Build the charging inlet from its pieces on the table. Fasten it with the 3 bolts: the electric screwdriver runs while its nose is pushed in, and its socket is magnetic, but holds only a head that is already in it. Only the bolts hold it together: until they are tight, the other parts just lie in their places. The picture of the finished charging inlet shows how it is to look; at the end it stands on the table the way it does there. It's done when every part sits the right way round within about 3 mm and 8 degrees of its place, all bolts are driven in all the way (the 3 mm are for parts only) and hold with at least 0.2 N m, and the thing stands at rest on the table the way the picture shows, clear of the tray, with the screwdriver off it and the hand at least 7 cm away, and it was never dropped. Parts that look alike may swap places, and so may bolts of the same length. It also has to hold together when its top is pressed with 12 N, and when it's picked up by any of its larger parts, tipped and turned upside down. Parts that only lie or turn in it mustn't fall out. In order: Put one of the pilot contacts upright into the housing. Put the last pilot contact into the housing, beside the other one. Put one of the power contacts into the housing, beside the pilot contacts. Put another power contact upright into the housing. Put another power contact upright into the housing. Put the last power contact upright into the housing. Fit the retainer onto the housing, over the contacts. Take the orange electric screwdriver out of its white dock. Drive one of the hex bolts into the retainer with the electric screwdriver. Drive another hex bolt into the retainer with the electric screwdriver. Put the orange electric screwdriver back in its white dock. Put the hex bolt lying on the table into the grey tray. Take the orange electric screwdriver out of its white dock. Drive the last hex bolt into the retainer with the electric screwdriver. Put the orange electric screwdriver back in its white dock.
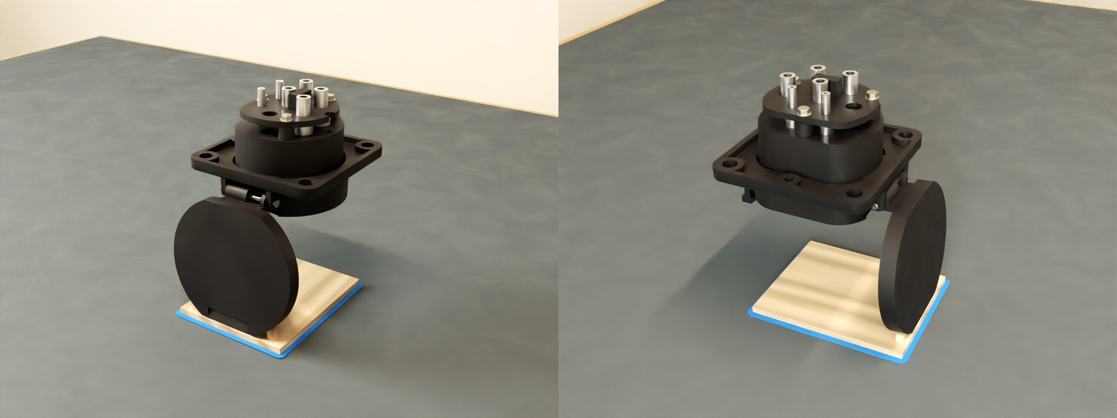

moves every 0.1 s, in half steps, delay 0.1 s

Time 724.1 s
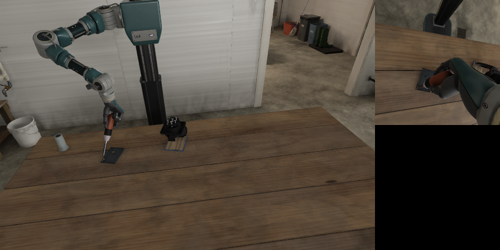C534 R392651483477585453538552577026t515526624i523567625m506567626r490543556l478542551e336559520

R482472454536500483500
R482478454536500483500
R483482452534500483500
R481486450534500483500
R484490456530500485500
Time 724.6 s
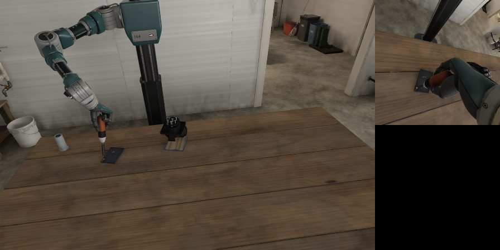C534 R387646471492598484544518588026t515526625i522567625m506567626r490543556l478542551e344562515

R489492467523498488500
R492494481515498493500
R497496494
hold
hold
